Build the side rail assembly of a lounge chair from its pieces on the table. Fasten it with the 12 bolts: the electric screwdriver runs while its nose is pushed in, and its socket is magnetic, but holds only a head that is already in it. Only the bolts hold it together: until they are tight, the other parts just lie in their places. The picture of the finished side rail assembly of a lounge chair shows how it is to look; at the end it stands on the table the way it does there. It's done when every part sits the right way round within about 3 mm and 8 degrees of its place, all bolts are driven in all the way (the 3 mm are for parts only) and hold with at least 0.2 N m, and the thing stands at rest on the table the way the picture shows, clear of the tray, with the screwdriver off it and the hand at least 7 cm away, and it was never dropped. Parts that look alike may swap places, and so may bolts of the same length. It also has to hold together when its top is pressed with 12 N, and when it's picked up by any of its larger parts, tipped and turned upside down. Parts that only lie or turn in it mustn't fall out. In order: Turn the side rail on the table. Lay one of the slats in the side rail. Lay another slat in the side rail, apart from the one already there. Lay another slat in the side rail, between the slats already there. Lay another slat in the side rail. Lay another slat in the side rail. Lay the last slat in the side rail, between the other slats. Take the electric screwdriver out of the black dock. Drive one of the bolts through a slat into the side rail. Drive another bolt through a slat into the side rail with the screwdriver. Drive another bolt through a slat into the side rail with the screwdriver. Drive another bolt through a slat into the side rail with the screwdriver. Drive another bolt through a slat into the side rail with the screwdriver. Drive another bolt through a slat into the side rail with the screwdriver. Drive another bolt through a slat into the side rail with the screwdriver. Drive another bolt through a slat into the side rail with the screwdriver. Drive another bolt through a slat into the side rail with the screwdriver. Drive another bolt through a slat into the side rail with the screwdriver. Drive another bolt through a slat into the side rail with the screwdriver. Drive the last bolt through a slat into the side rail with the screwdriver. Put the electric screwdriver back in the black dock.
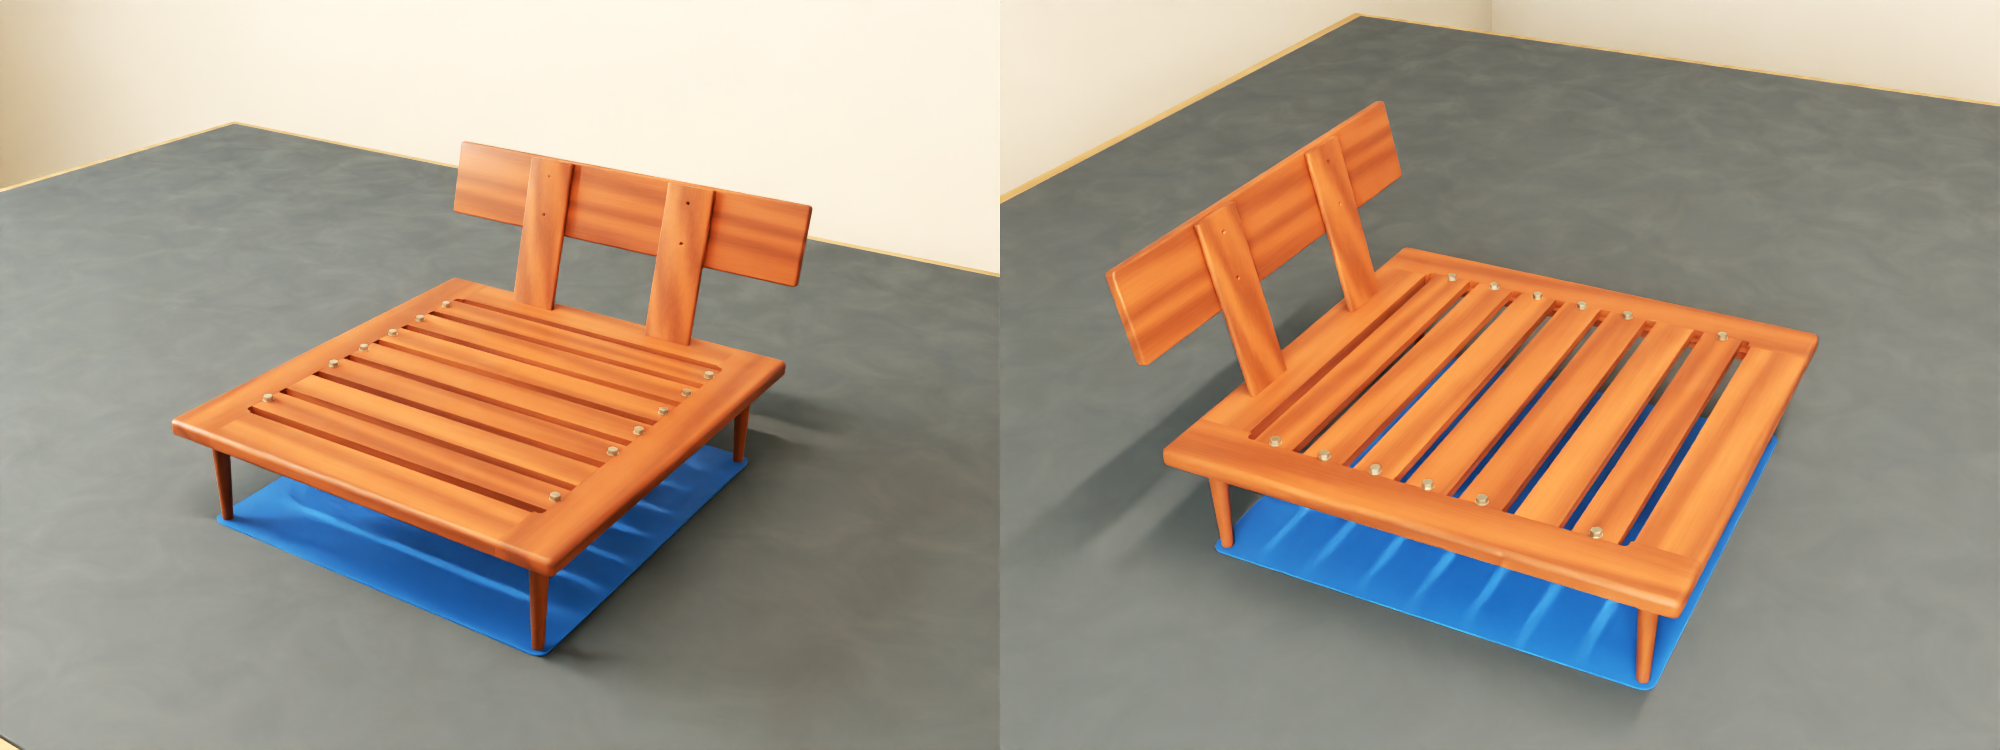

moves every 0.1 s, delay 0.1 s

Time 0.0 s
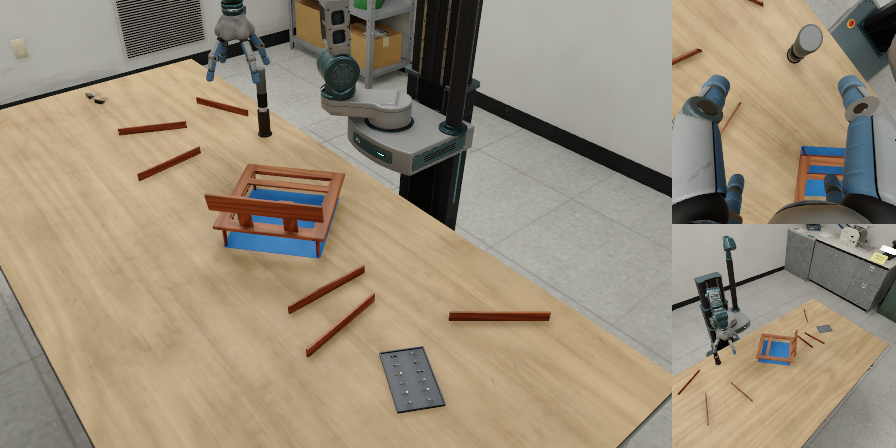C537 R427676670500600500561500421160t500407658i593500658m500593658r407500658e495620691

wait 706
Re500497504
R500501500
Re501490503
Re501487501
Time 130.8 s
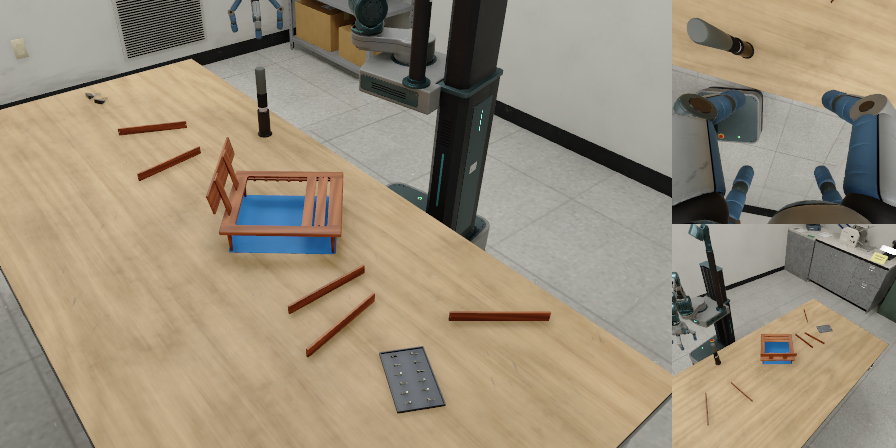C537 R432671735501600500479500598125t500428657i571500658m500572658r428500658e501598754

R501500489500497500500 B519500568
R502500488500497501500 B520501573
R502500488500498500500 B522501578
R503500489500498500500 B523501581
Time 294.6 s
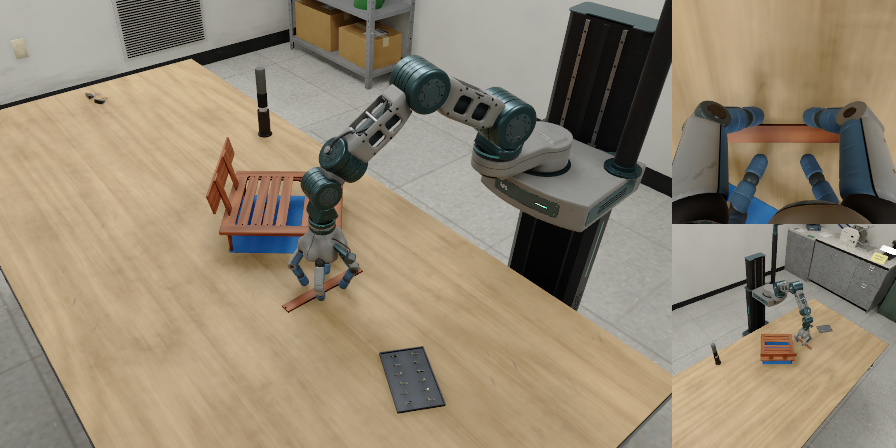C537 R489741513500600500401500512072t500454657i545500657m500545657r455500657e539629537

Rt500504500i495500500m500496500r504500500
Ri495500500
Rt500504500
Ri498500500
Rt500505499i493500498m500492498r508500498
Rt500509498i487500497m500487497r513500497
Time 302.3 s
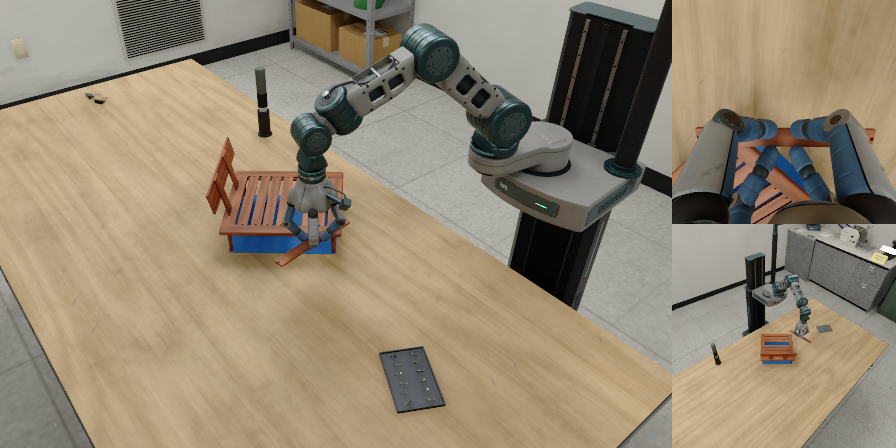C537 R482713527500600500401500490028t500476654i524500654m500522654r478500654e543616551

R484497551500481499500
R484500554500480499500
R485501553500480500500
R487503551500481500500
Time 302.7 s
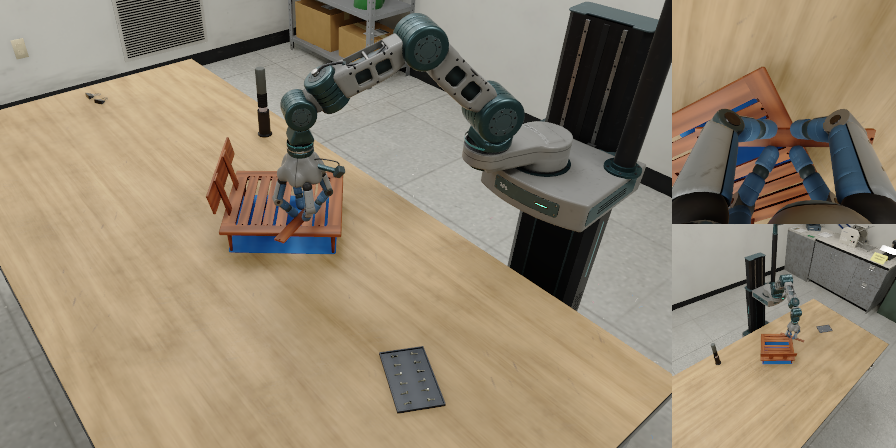C537 R476712546501600500406501466028t500476654i524500654m500522654r478500654e540615560

R490508549501482500500
R493512544501483500500
R496512538500485500500
R498511530500489501500
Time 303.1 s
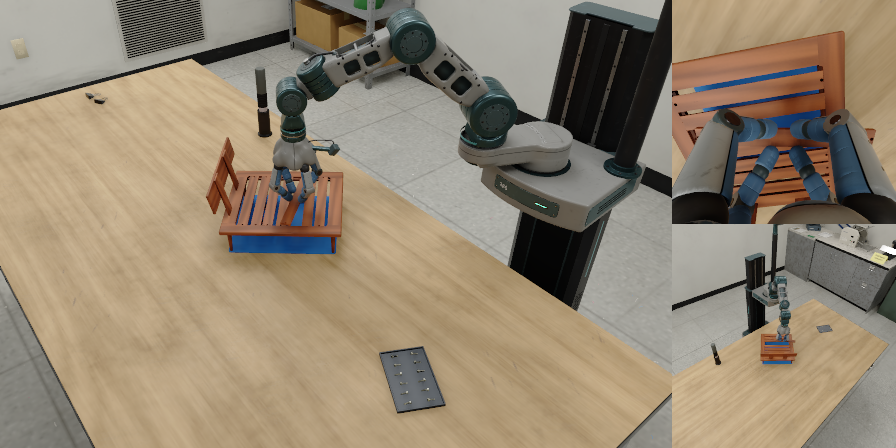C537 R472715568501600500420501440028t500476654i524500654m500522654r478500654e535617574

R499512522500492501500
R500513512501495500500
R500512505
R500508500500500500500
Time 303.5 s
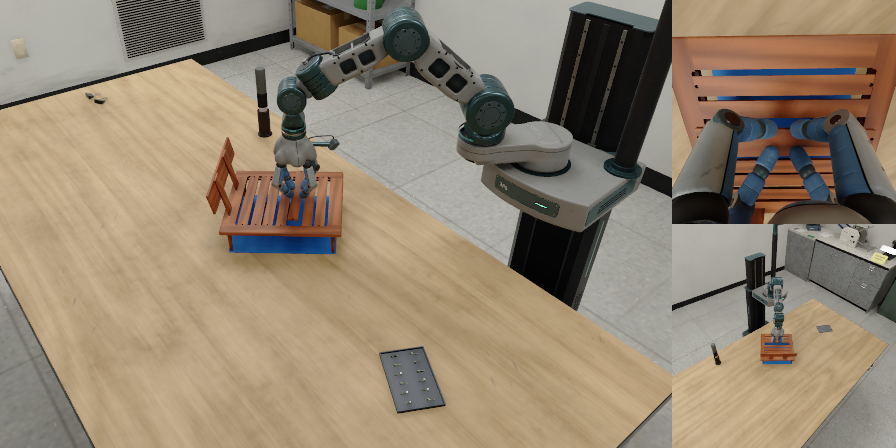C537 R472720576501600500427500432028t500476654i524500654m500522654r478500654e534619578

hold
R500501500
hold
hold
hold
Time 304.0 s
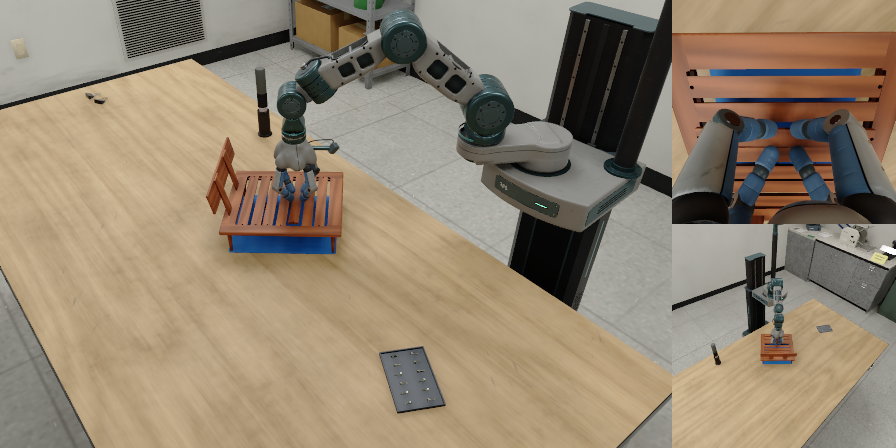C537 R472722576501600500427500432028t500476654i524500654m500522654r478500654e533620578

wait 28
R499499499499499499500
R499500499498498498500
R499501499498499498500
R500503500
R500503500499500500500
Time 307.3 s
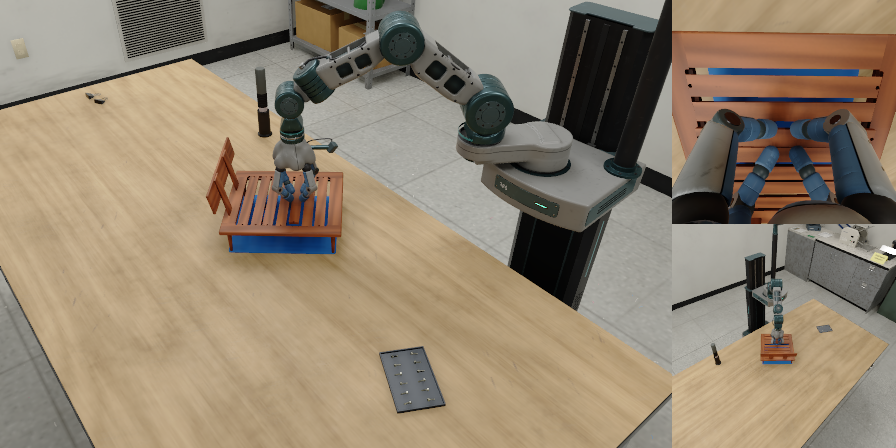C537 R471722576503600498428501431028t500476654i524500654m500522654r478500654e532621579

hold
R500501501
hold
R500500501
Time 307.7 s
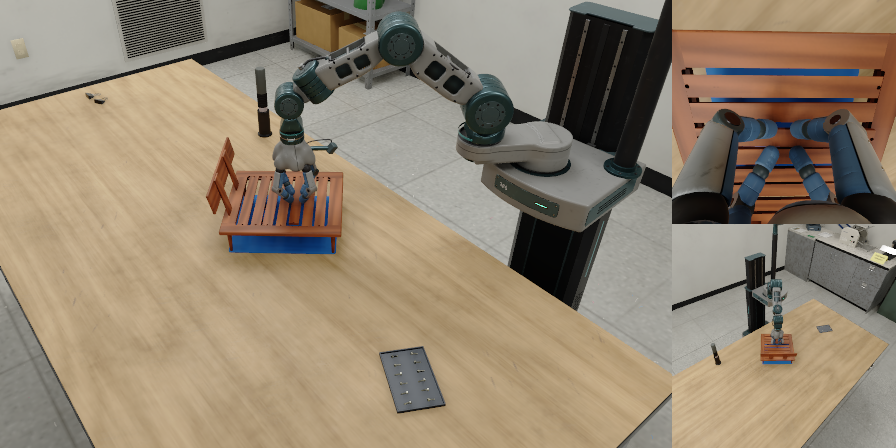C537 R471723576503600497428500431028t500476654i524500654m500522654r478500654e532621579

R501500502
R501501501
R500501501501500500500
R500501501502500500500
R500500501502500500500
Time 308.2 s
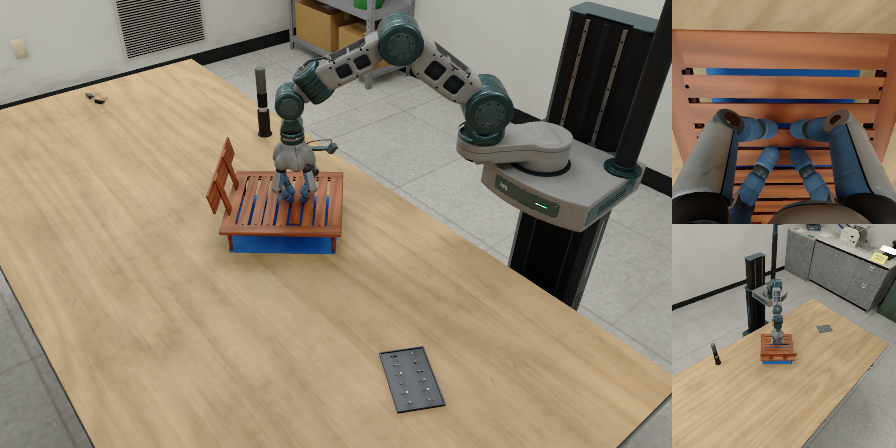C537 R471723576503600498428501430028t500476654i524500654m500522654r478500654e532621579

hold
R500500500
R500500500
hold
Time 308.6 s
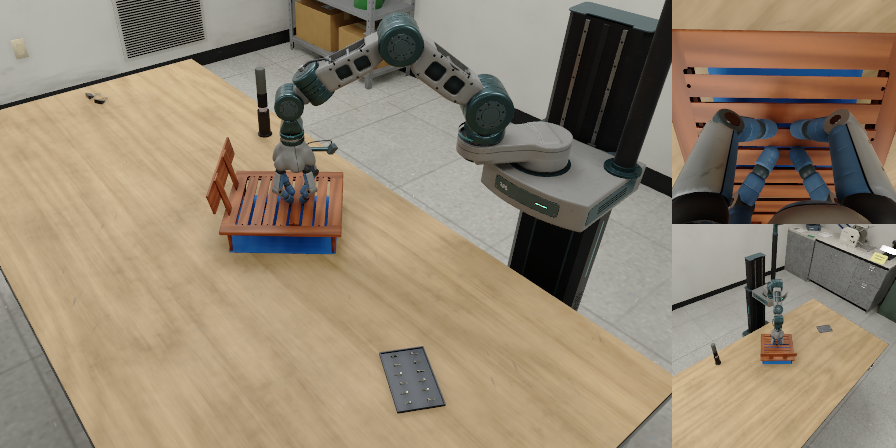C537 R471723576503600499428501431028t500476655i523500654m500522654r478500654e532621578

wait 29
Rm500496498
Rt500499500i498500499m500499499r501500500
Rt500495502i504500502m500505502r494500503
R500498500t500493503i508500503m500509503r490500504
R500496500t500491502i511500503m500512503r488500503
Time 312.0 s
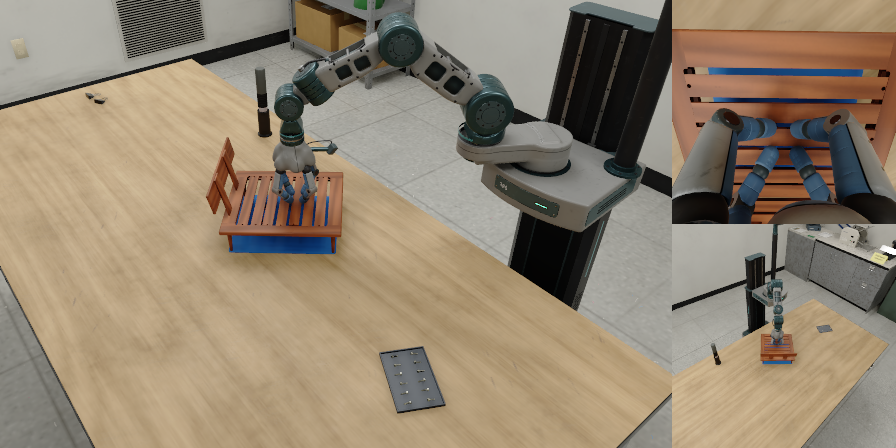C537 R471723576503600499428501431032t500473656i525500655m500524655r476500655e532622578

R500494499t500494501r489500502
R499492499m500505501r494500501
Rr498500500
hold
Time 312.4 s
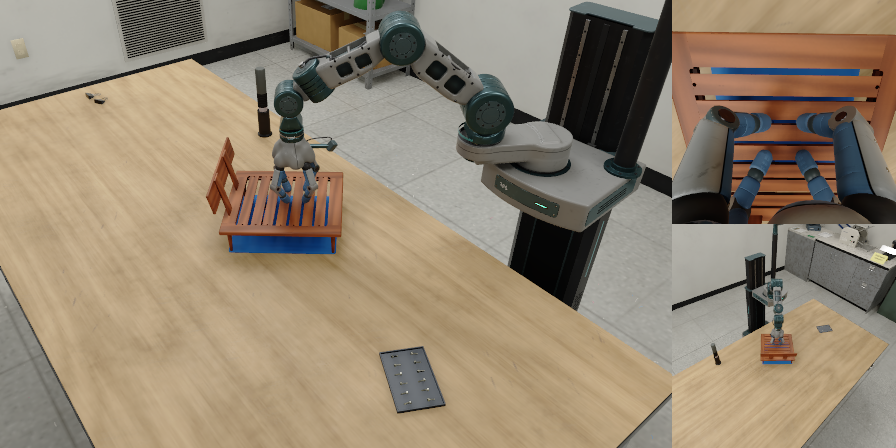C537 R471721576503600499428501431049t500466657i534500657m500534657r465500657e532620578

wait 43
R500499500
R500492500
R499484500t500494500i505500500m500505500r495500500
R499472499500501502500t500487500i513500500m500513500r487500500
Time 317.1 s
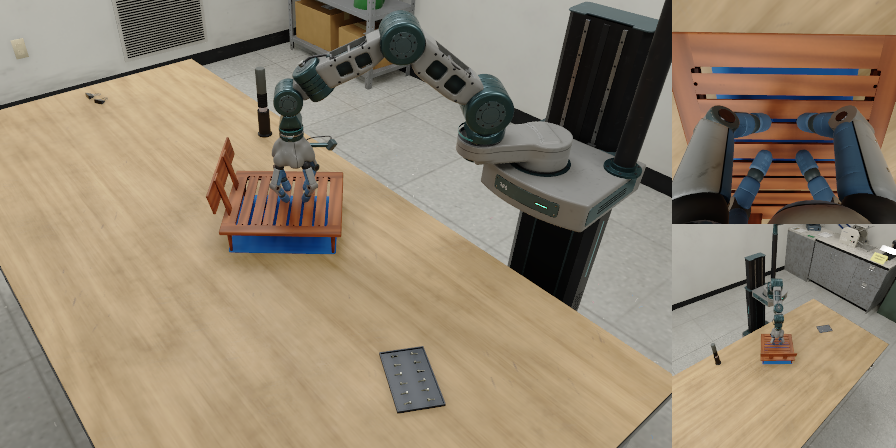C537 R471718576503600499428501431050t500466657i534500657m500535657r465500657e533619578

R499462498500501503500t500495500i505500500m500505500r495500500
R499453498500500504500t500488500i513500500m500513500r487500500
R499448498500500505500t500496500i505500500m500505500r495500500
R503448499500500505500t500484500i516500500m500516500r484500500
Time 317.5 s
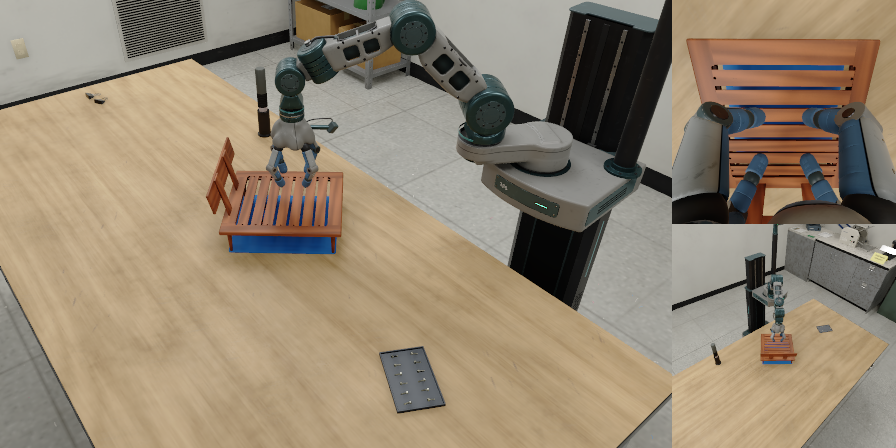C537 R470702575498600499428498431073t500453657i546500657m500546658r454500657e541611578

R507450500500500505500t500477500i524500500m500524500r476500500
R508454502500501504500t500478500i523500500m500522500r478500500
R507459502500501503500
R507468501500500503500
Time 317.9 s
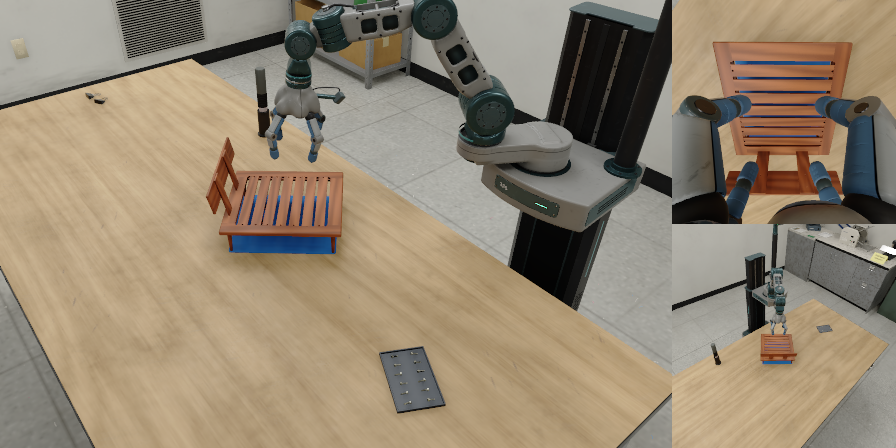C537 R473681576490600499427492432119t500430658i568500658m500568658r432500658e551604578

R507475501500500503500t500499500i502500500
R506482501
R504488501m500501500r499500500
R502494500500500500500
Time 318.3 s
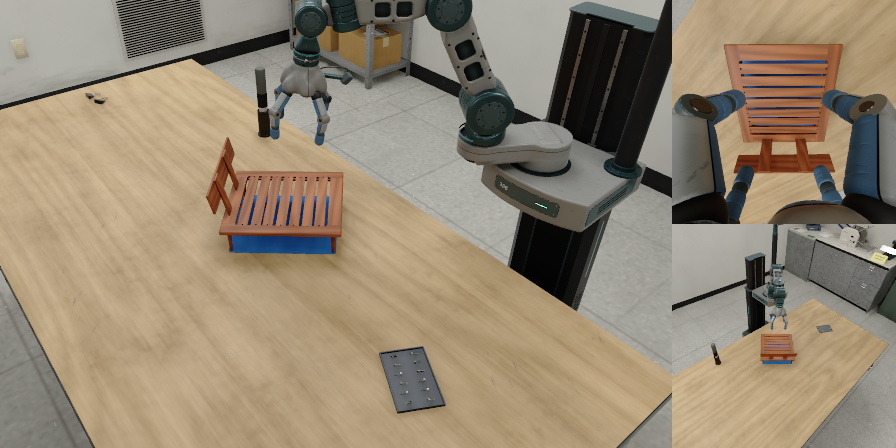C537 R475671576487599499428490432124t500428658i572500658m500571658r429500657e556601578

hold
hold
hold
hold
hold
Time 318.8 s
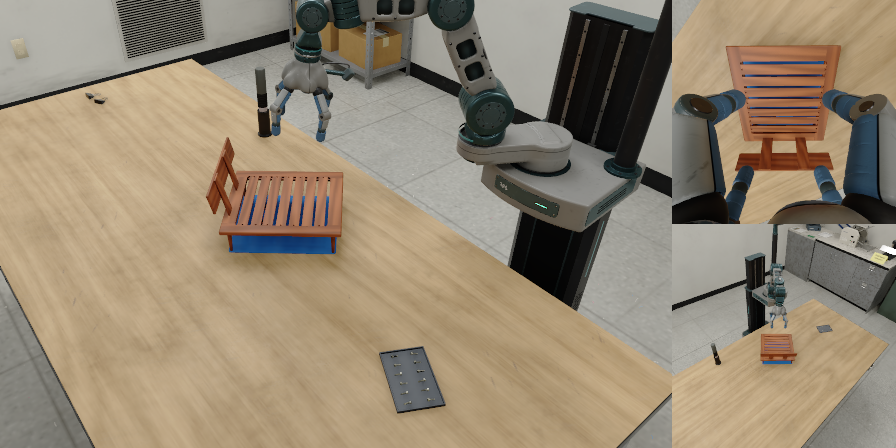C537 R475670576487599499428490432125t500428658i572500658m500572658r428500657e556601578

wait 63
R500500502500500501500
R499502509498503503500
R498505518495506506500
R496510531492510510500
R495513541489513514500
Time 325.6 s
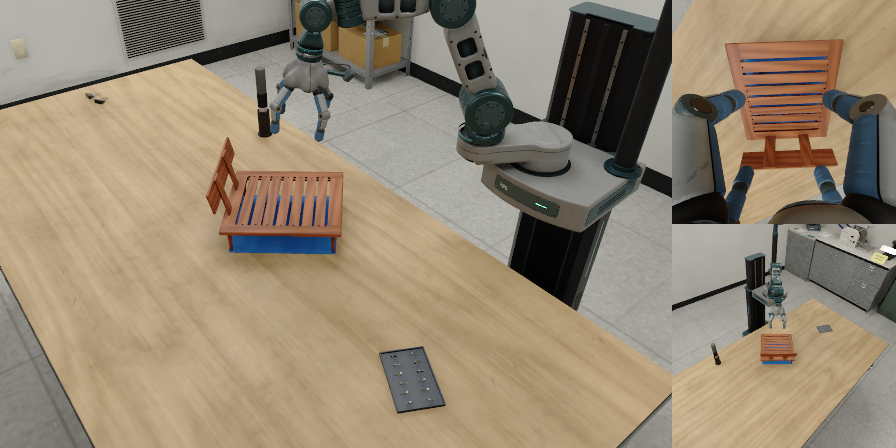C537 R475672581480598496425482437125t500428658i572500658m500572658r428500657e560600583

R495516549487516516500
R494517554486518518500
R493517555485518519500
R494517555485519520500
